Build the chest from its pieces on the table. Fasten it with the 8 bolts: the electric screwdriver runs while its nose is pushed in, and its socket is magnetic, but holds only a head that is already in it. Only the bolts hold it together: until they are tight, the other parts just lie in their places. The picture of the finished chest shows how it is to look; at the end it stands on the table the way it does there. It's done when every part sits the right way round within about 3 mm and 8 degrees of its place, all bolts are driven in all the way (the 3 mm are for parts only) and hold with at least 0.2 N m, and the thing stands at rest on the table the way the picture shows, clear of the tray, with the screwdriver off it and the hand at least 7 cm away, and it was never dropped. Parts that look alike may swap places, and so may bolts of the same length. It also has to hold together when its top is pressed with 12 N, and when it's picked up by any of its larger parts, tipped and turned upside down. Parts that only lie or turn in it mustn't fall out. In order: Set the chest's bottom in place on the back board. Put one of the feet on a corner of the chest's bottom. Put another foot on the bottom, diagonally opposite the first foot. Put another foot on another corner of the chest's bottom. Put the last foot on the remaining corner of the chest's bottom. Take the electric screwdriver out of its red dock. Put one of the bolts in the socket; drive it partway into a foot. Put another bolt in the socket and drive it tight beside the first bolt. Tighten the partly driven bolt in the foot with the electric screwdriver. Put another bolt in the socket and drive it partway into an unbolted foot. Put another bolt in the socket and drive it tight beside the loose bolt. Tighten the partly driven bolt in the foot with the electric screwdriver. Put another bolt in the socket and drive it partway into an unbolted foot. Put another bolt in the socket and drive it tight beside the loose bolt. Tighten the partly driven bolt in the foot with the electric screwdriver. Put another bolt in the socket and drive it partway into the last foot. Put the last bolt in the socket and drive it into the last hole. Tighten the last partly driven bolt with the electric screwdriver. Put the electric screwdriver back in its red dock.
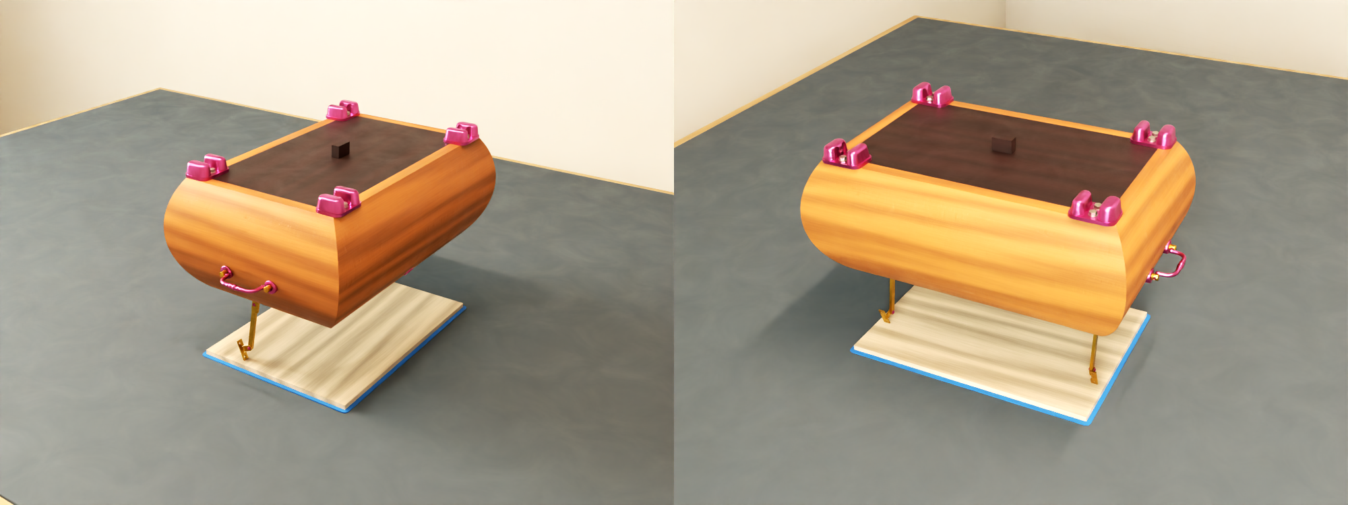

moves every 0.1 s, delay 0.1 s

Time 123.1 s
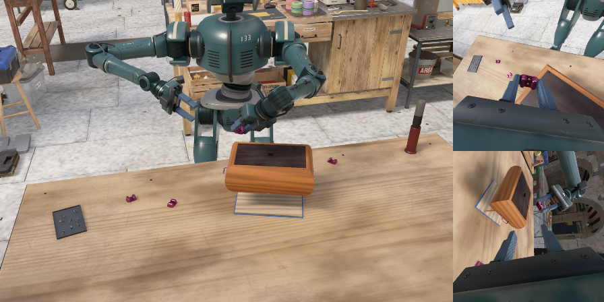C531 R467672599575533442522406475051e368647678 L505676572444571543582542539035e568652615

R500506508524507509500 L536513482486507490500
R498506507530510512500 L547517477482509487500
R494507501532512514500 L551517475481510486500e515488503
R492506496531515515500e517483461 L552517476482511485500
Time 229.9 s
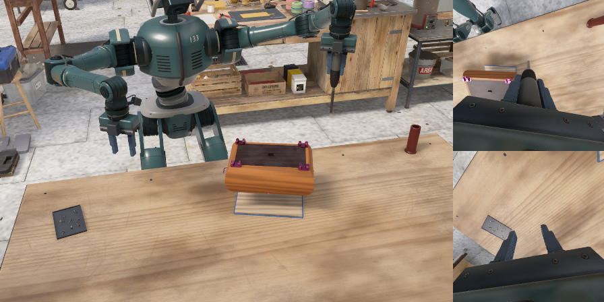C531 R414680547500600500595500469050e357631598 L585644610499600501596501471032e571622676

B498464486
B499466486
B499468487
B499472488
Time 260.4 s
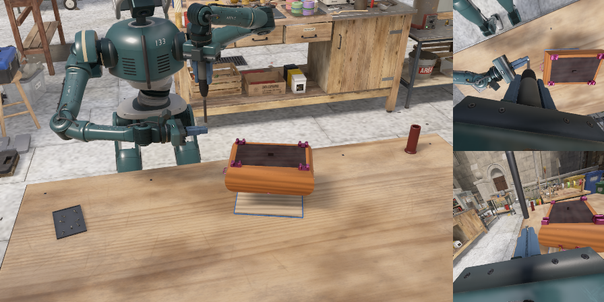C531 R478687594596508527527501404002e353683601 L477642593499600501593501464032e527608646

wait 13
L500500501
L500505503
L500510504
L501510503
L500507501
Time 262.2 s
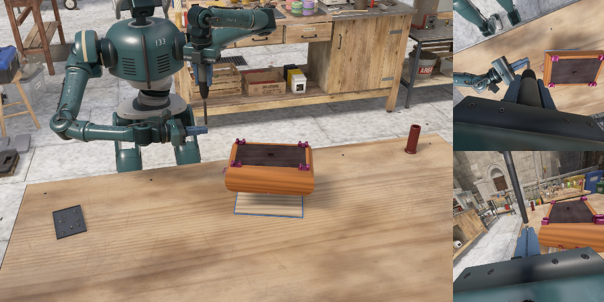C531 R478687594596508527527501404002e353683601 L477645594500600501593501464032e528609646

L500506500
L500506500
L500508500
L500509500
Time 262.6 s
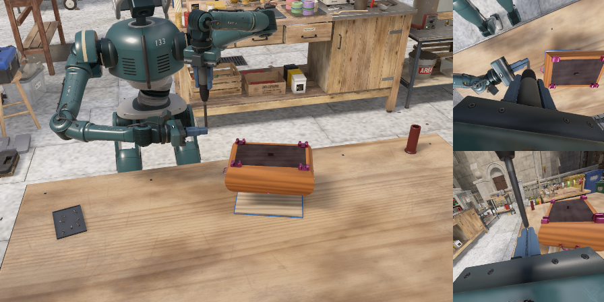C531 R478688594596509527527501404002e353683601 L477647595499600501593501464032e529610646

L500508500
hold
hold
L499503500
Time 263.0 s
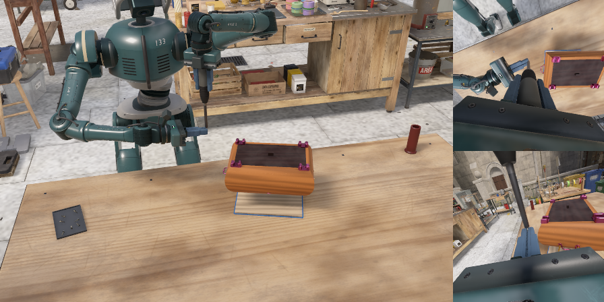C531 R478688594596509527527501404001e352683601 L477649594500600501593501464032e529611646

L500500500
L500497500
L500498500
L500499500
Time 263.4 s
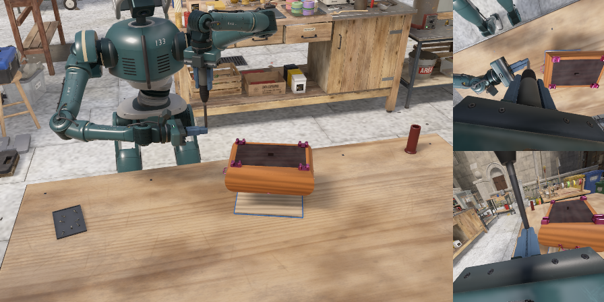C531 R478687594596509527527501404001e353682601 L477647594499600501593501464032e529610646

R500499500
hold
hold
hold
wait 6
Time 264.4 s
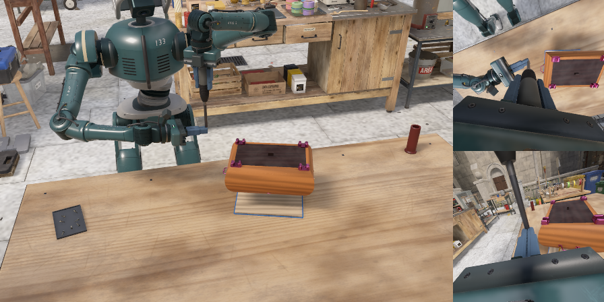C531 R478687594596509527527501404001e353683601 L477647594499600501593501464032e529610646

hold
hold
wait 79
R500500500500500500514
R500500500500500500508 L500500501
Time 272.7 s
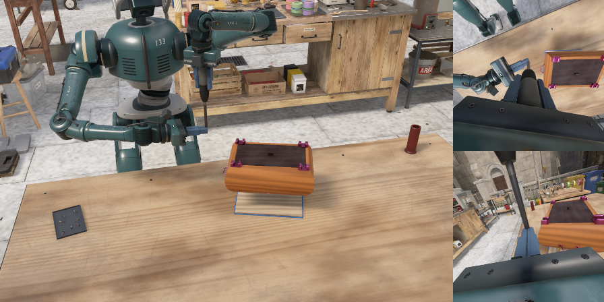C531 R478687594596509527527501404001e353683601 L477647594499600501593501464032e529610646

hold
L501499500
R497500499
R490500497 L500499500
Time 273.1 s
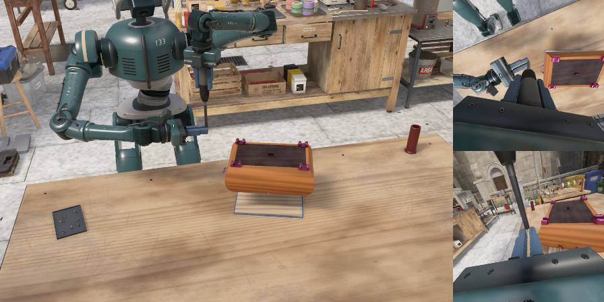C531 R478687594596509527527501404007e353682601 L477647595499600501593501464032e529610646

R481501494501500501500 L501498500
R471507489503500507500 L504494500e499495503
R464514485505501513500 L509493499
R460519480506502518500 L521498497
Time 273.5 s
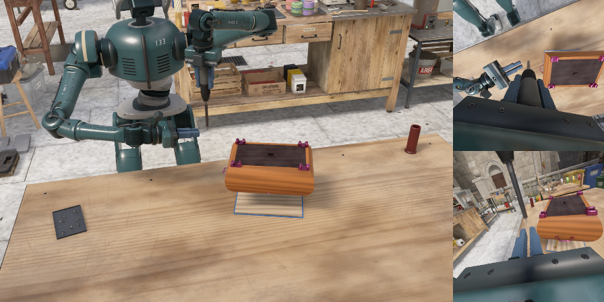C531 R469689591595514527526505404007e346681600 L478646594500600501593501464032e529610647

R458523479507503520500 L532505495
R458524477507504521500e476465494 L542509493
R457524478507505522500 L545510493
R456523477507505522500 L542510493
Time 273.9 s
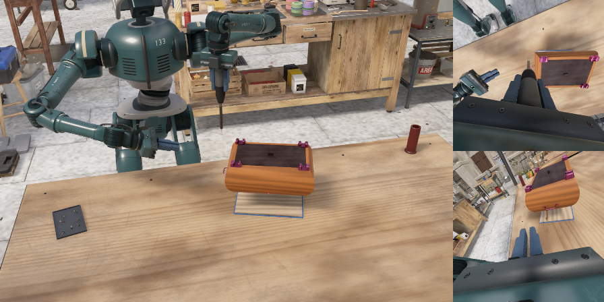C531 R451698582589539525517522404007e334668598 L493649592499600501593501464032e534613651

R456523478507506521500 L535510493
R455522478506507521500 L523507495
R454523478505508521500 L512505498
R454524478504509521500 L505502499
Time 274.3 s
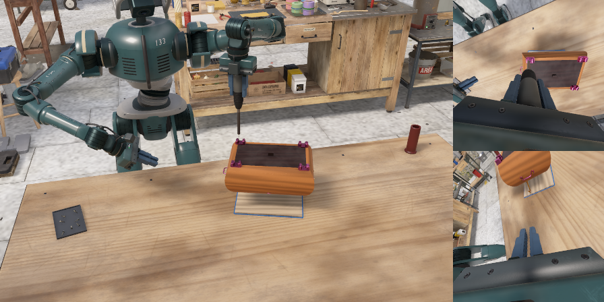C531 R432708572575562521499533406007e328657597 L506653590499600501593501464032e538618655

R454524478504509521500 L502501499
R454522477504510521500 L501500500
R454521477503511521500e500483498 L501500500
R454522477502511520500
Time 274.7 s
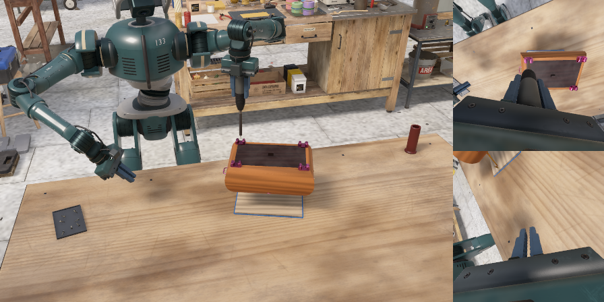C531 R412718562556581516475535410007e325650597 L507654590499600501593501464032e538618655

R454522477501511520500
R454522476501512520500
R454520476500512520500
R453520477499513519500e508493496
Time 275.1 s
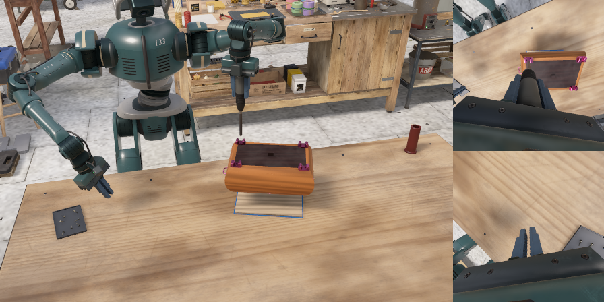C531 R392727552533594510451526417007e326645597 L507654590499600501593501464032e538619655

R454519478497513519500
R456518479497512518500
R462516482497510515500
R474510487497507510500
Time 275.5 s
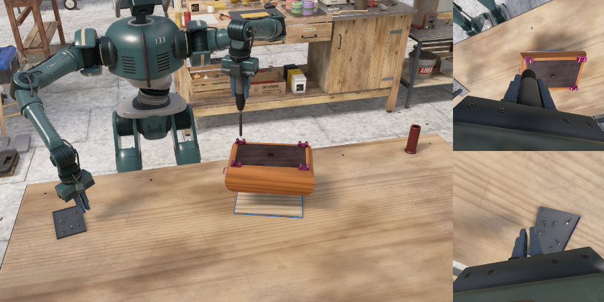C531 R373734543509600503432508427007e329643595 L507654590500600501593501464032e539618655

R484506492498505507500
R492503496499503504500
R496502498
hold
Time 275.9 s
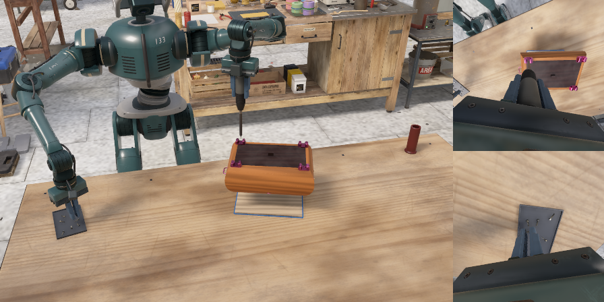C531 R367737540500600500427500431007e331644594 L507654590499600501593501464032e539618655

R499501500500500501500
hold
hold
hold
